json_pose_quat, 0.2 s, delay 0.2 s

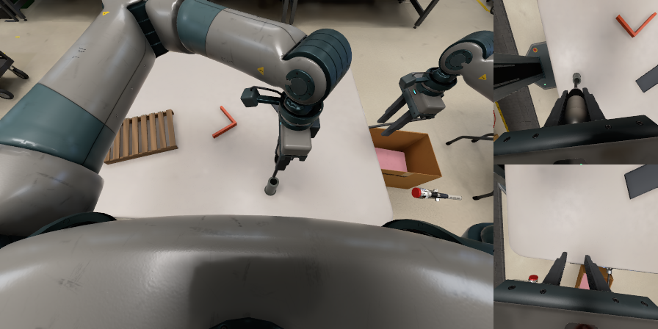R 510 -474 199, 0 1 -100, 100 -3 0, 44. L 328 -85 294, 0 0 -100, 100 -3 0, 36. Base. Camera 116 -3 714, 42 1 -91, 2 -100 0
{"right": {"position": [0.510, -0.474, 0.199], "rotation": [0.003, -0.718, -0.696, -0.002], "gripper": 0.044}, "left": {"position": [0.328, -0.085, 0.294], "rotation": [0.002, -0.719, -0.695, 0.000], "gripper": 0.036}, "base": [0.000, 0.000, 0.000]}

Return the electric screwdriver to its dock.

{"right": {"position": [0.509, -0.476, 0.199]}, "left": {"position": [0.326, -0.086, 0.296], "rotation": [0.003, -0.719, -0.695, 0.000], "gripper": 0.000}}
